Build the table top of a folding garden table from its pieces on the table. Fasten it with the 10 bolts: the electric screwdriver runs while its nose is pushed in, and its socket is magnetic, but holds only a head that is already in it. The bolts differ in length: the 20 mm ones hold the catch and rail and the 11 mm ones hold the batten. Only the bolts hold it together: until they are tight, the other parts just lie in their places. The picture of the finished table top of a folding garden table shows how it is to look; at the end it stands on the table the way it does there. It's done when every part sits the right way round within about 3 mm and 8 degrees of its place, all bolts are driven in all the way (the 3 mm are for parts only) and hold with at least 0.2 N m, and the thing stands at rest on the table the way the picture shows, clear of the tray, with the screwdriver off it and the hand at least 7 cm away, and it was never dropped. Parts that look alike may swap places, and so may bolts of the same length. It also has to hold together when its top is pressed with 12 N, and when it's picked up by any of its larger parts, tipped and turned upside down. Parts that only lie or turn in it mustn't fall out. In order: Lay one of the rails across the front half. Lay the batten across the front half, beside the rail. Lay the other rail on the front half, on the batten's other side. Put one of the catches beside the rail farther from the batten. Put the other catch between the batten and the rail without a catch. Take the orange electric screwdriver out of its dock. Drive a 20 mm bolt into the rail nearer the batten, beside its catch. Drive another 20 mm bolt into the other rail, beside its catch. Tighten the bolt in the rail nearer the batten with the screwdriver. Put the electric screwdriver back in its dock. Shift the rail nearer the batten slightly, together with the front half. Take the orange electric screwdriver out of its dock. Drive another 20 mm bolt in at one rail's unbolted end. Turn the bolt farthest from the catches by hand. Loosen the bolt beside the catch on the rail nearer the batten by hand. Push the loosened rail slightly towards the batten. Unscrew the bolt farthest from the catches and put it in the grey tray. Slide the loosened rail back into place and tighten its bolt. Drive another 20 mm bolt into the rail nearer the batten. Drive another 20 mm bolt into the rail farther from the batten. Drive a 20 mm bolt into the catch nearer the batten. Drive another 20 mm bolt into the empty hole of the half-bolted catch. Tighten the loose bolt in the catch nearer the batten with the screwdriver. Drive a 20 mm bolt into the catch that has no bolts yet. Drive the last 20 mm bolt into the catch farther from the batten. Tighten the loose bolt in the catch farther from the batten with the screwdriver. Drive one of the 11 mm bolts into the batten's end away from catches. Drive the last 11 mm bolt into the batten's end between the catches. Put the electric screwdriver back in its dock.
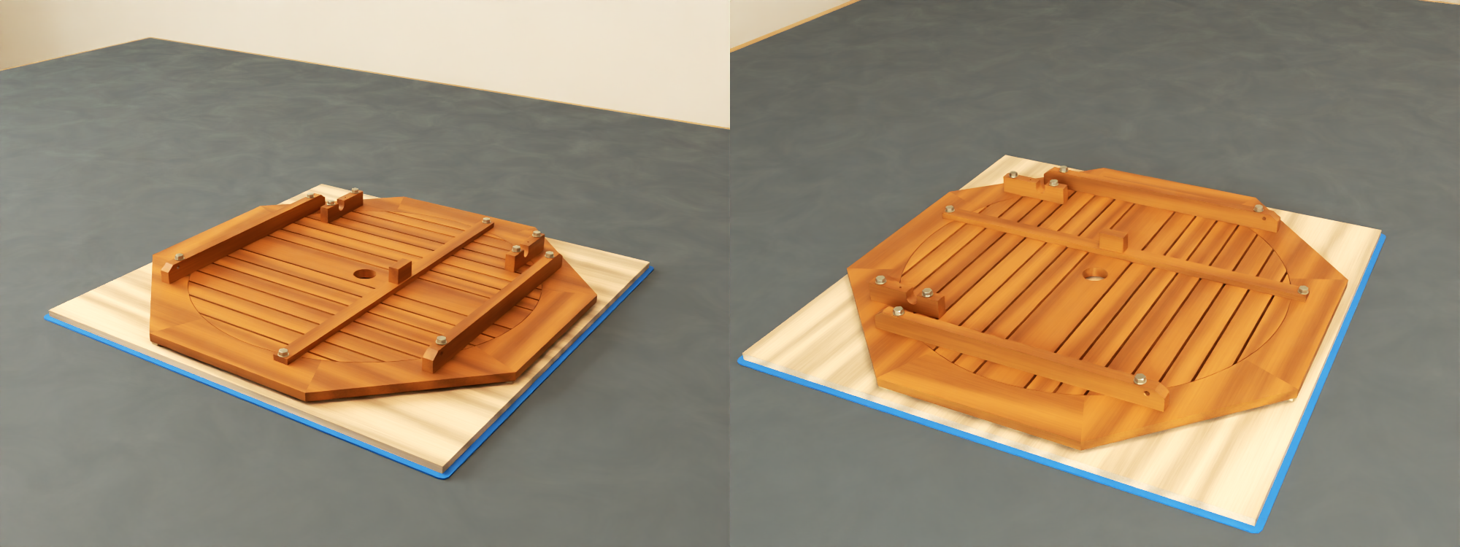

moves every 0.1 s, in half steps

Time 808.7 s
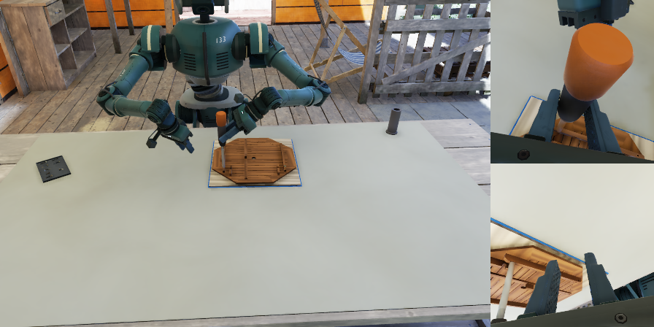C535 R444680538525590535417501556029e377645565 L477664529422561487483499599029e568651592

R424498550463470524500
R426496551461470524500
R430494545461472520500
R436496539465474516500
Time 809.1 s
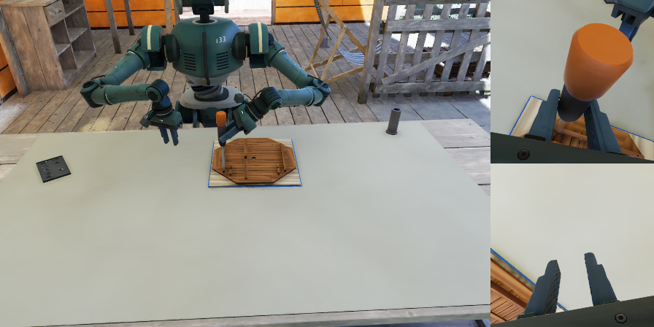C535 R428680547505599510407501537029e361640572 L477664529422561487483499599029e568651592

R455496528473480511500
R473498519484488507500
R488500509
R496500504498498502500
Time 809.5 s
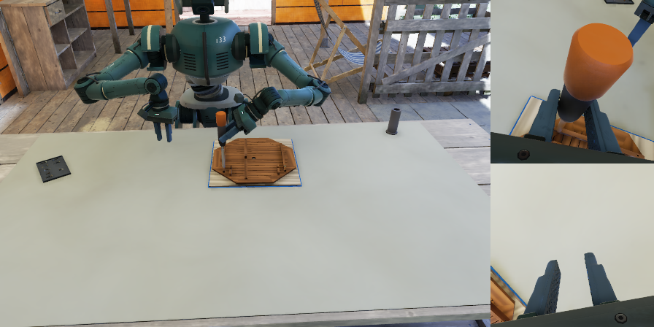C535 R423679551500600499405500530029e354638576 L477664529422561487483499599029e568651592

hold
hold
R500500498
hold
